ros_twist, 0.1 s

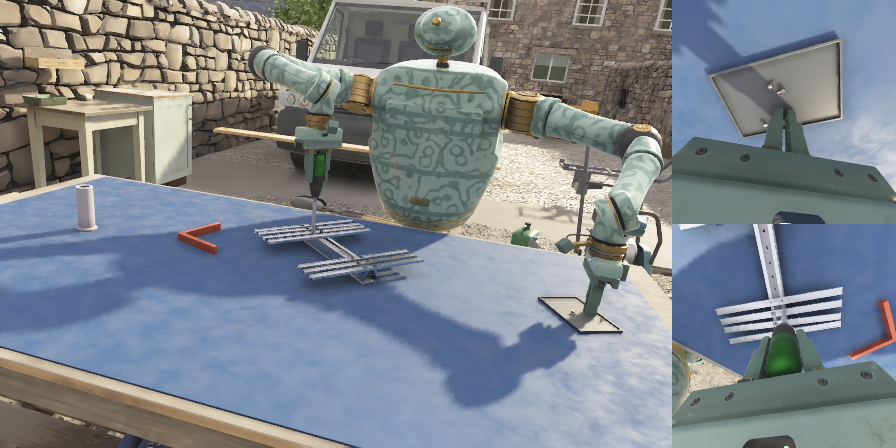R 465 -215 183, 2 2 -100, 82 -57 0, 34. L 522 444 17, 0 0 -100, -100 -6 0, 6. Base. Camera 1591 231 457, -90 -31 -31, -35 93 9

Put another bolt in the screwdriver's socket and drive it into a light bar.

right_twist: {linear: {x: 0.003, y: 0.007, z: -0.002}, angular: {x: 0.00, y: 0.00, z: 0.00}}
right_gripper: {position: 0.024}
left_twist: {linear: {x: 0.000, y: 0.000, z: 0.000}, angular: {x: 0.00, y: 0.00, z: 0.00}}
left_gripper: {position: 0.000}
cmd_vel: {linear: {x: 0.000, y: 0.000}, angular: {z: 0.00}}
